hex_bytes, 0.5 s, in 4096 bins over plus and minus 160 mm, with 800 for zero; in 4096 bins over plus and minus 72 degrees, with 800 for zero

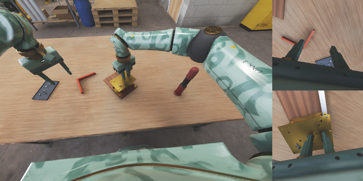R -60 410 363, 0 100 -1, 73 1 68, 25. L -354 325 284, 0 100 0, -64 0 -77, 70. Base. Camera 507, 0 84 54, 100 0 0

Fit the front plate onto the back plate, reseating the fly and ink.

7FE7FF82B800800800FFF8008008008008008005C6800800800
